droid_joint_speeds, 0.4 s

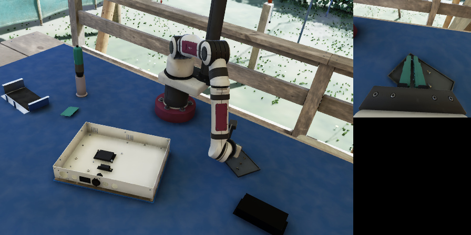R joints -49 63 93 12 90 -9, 71 307 24, -84 -6 -53, -7 100 0, 6. Camera 969 546 768, -71 -39 -58, -54 84 9

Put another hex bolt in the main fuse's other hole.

[0.00, 0.01, -0.01, 0.00, 0.00, 0.00, 1.00]
